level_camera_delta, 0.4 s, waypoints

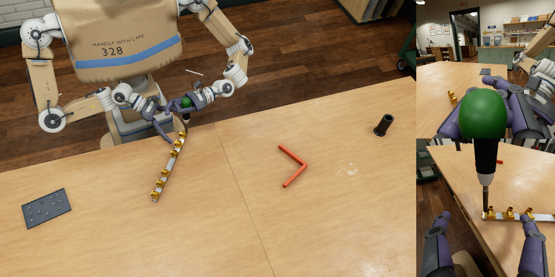R -115 1080 844, 84 47 -28, -31 0 -95, 126, tips 0 -75 146, 0 74 146. L -133 946 795, -84 -3 -55, -55 -2 84, 0, tips 0 2 140, 0 19 73. Base. Camera 1131, 1 81 59, 100 -1 0

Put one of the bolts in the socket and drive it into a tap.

R500500500i500500500 L499505500500500499500t500494498i500470448 B500500500
